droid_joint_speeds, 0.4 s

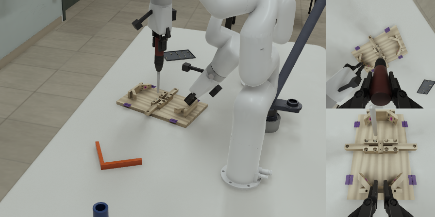R joints 54 6 16 142 -55 45 131, 282 9 75, 53 -15 -83, -28 -96 -1, 11. L joints 11 5 34 105 -3 70 90, 420 -17 269, 0 0 -100, 69 -72 0, 34. Camera 65 1464 896, 19 -84 -51, -97 -24 4

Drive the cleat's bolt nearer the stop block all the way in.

[0.00, 0.00, 0.00, 0.00, 0.00, 0.00, 0.00, 0.87, -0.01, 0.00, -0.01, 0.05, 0.00, -0.05, -0.01, 1.00]
